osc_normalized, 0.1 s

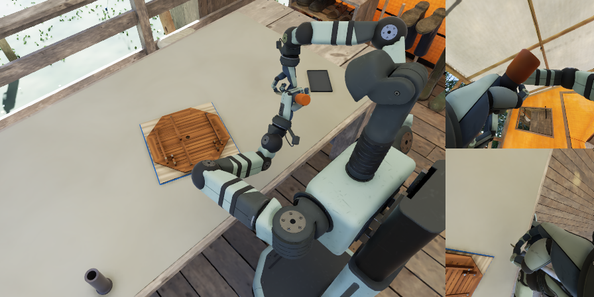R 473 -166 198, 26 68 -69, -65 -41 -64, 0, tips 14 33 91, 16 44 92, 6 37 59, -8 35 52. L 340 -166 295, -28 -93 25, -60 -3 -80, 0, tips 30 -53 86, 17 -31 58, 4 -30 57, -8 -28 51. Base. Camera -74 531 994, 48 -39 -79, -66 -75 -4

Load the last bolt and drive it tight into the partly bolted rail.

[0.003, -0.001, -0.002, 0.000, 0.000, 0.000, 1.00, 0.000, 0.000, 0.000, 0.000, 0.000, 0.000, 0.000, 0.000, 0.000, 0.000, 0.000, 0.000, 0.003, -0.001, -0.001, 0.000, 0.000, 0.000, 0.99, 0.000, 0.000, 0.000, 0.000, 0.000, 0.000, 0.000, 0.000, 0.000, 0.000, 0.000, 0.000, 0.000, 0.000, 0.000]
